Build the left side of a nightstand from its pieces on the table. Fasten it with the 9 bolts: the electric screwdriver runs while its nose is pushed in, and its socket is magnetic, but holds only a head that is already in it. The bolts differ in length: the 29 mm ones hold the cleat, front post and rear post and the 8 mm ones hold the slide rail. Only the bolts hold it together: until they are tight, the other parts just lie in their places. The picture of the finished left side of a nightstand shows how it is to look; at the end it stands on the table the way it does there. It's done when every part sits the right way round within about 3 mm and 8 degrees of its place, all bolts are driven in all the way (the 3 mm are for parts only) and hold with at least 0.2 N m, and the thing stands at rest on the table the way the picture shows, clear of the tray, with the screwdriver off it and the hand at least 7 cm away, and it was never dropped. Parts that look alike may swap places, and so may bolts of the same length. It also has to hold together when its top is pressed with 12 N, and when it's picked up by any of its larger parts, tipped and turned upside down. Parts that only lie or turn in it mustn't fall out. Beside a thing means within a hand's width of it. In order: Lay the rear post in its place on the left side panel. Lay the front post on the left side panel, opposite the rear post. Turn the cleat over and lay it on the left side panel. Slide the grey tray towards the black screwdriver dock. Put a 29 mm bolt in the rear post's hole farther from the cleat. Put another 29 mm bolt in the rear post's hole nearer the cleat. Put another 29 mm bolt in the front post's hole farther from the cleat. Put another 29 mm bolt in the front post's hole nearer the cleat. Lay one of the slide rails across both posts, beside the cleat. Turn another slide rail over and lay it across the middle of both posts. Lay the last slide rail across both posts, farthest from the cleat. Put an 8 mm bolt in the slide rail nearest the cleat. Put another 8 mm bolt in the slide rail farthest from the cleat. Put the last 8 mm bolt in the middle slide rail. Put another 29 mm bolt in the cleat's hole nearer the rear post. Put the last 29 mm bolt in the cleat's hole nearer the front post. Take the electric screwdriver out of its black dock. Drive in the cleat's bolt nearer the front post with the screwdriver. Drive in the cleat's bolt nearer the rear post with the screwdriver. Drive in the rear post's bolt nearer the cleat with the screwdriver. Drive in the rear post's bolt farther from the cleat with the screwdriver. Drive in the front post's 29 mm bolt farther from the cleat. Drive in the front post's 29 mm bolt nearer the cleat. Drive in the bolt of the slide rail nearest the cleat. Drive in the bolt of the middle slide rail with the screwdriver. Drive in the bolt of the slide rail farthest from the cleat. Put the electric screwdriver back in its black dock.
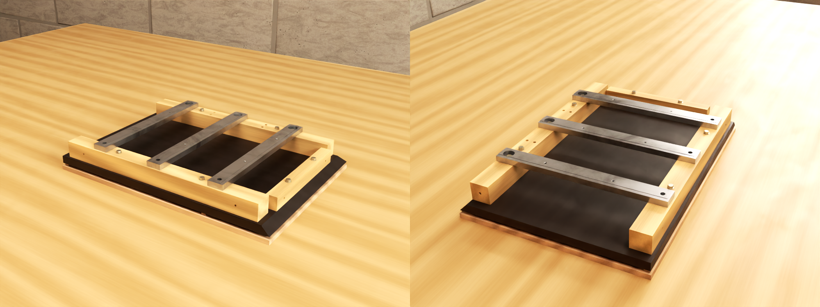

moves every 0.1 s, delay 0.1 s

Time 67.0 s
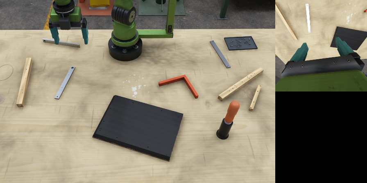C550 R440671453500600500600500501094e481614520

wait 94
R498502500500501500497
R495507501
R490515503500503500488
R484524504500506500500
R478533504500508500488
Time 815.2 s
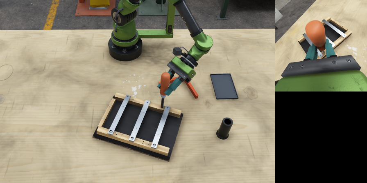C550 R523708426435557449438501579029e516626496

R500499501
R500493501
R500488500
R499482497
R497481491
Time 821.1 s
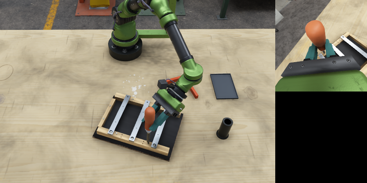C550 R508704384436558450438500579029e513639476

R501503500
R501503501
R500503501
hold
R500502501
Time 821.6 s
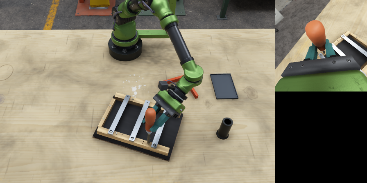C550 R509705384436558449438500579029e513639476

R500503501
hold
R501503500
hold
R501504500
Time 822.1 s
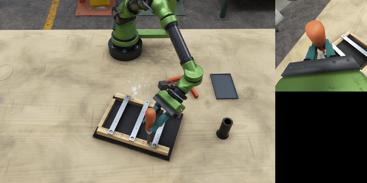C550 R509705384436557449438500579029e514639476

R501504501
R501504501
hold
hold
hold
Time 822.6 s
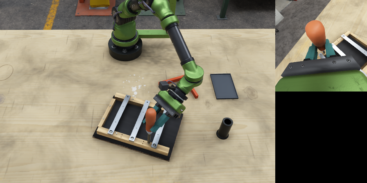C550 R509706384436557449438501579029e514639476

hold
hold
hold
R499504501
R499505501
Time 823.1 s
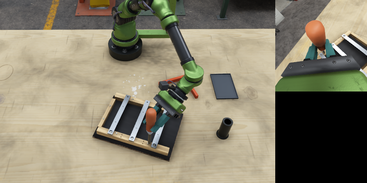C550 R509706384436557449438501578029e514639476

R498505502
R497505502
R497506502
hold
hold
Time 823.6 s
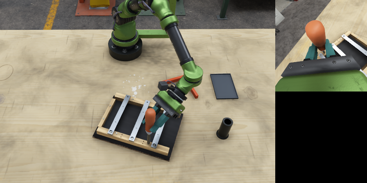C550 R508706384436557449438501579029e514639476

R500505501
hold
hold
hold
R500506502
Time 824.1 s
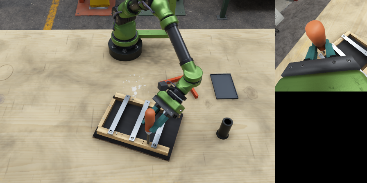C550 R508706384436557449438501578029e514639476

R500506502
hold
R500506501
hold
R499506502
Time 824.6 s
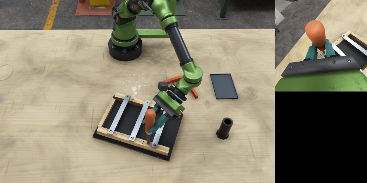C550 R508707384436557448438501578029e514640476

R499506502
R500506502
hold
R500506502
hold
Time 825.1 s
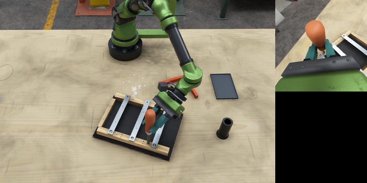C550 R508707384436557448438501578029e514640476

hold
R500507501
hold
hold
R499506502
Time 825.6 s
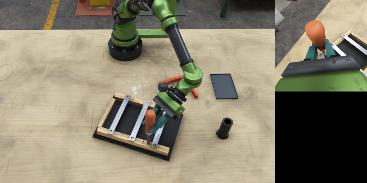C550 R508707384436557449438501578029e514640475

hold
hold
R500506502
hold
hold
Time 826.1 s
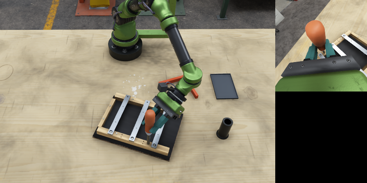C550 R508708384436557448438501578029e514640475

R500507502
hold
hold
hold
hold
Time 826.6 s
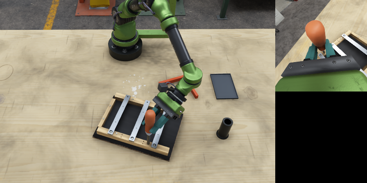C550 R508708384436557448438501578029e514640475

hold
hold
hold
hold
hold
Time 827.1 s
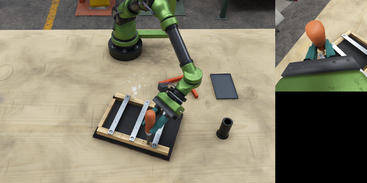C550 R508708384436557448438501578029e514640475

R500507502
hold
hold
hold
hold
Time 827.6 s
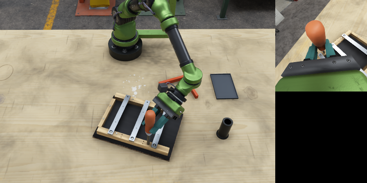C550 R508708384436557448438501578029e514640475

hold
hold
hold
hold
R500506502
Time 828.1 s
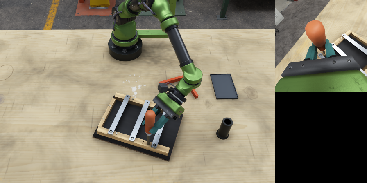C550 R508708384436557448437501578029e514640475

hold
Re520504509
hold
R500506502
hold
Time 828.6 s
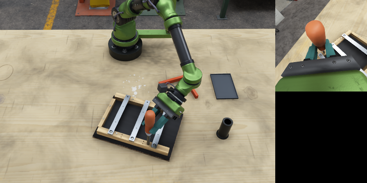C550 R508708384436557448438501578029e519641478

hold
hold
R499505502
R499502502
R498498501
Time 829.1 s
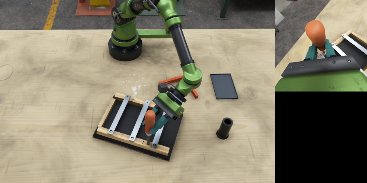C550 R508708384436557448438501578029e519641478

R498492500
R496487500
R493479501
R486481503
R476487508
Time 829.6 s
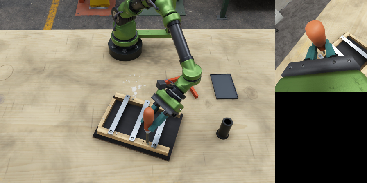C550 R506702384436558449438500579029e516637480

R465494511
R455498514500500500500
R451500515
R455502516
R464502514501500500500
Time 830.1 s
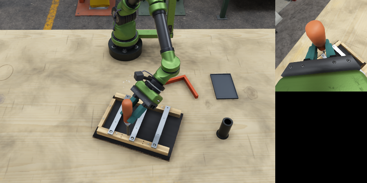C550 R485700390436558449438500578029e506628486

R475501510
R486500506
R493499503
hold
hold
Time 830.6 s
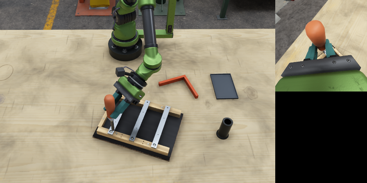C550 R475701394436559450438500578029e503625488

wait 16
R501500500
R502501500
R503501500
R504502500
R505503500
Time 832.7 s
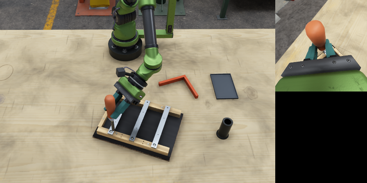C550 R476701394436559450438500578029e504626488

R505504499
R504504499
R504504499
R504504500
R503504500
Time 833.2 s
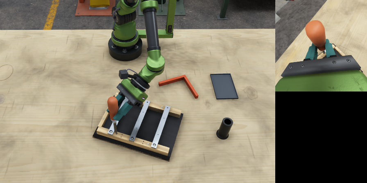C550 R478703394436559450438500578029e505627487

R501504500
R501504500
R500503501
R500503501
R501504501500500499500
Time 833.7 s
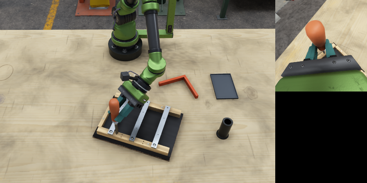C550 R479705394436558450438500578029e506628486

R501504501
R501504501
hold
R501505501
R500505501
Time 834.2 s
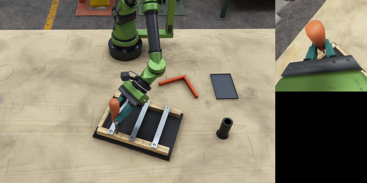C550 R479706394436558449438501578029e506628486

R500506502
hold
R500506503
R500506503
hold
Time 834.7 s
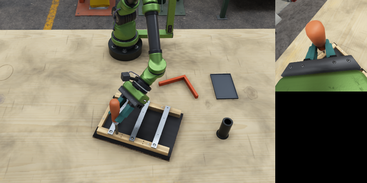C550 R479706394436557448438501578029e506628486

hold
hold
hold
hold
R500504501
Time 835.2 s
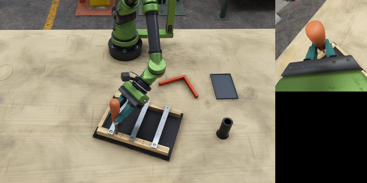C550 R479707394436558449438500578029e506628486

R500505501
R499505501
hold
R499505501
hold
